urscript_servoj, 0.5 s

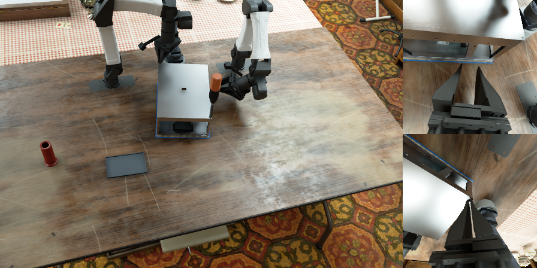R joints 85 -6 106 79 90 -37, 104 -93 897, 0 0 -100, -84 -53 0, 5. L joints 7 7 131 59 45 67, 240 128 833, -28 -68 -68, -92 38 0, 32. Camera 1401 -410 2071, -58 25 -78, 29 95 9
servoj([1.4837, -0.0991, 1.8569, 1.3863, 1.5680, -0.6515]) # right
rq_move(239) # right
servoj([0.1190, 0.1233, 2.2782, 1.0239, 0.7820, 1.1780]) # left
rq_move(145) # left

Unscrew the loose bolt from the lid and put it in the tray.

rq_move(247) # right
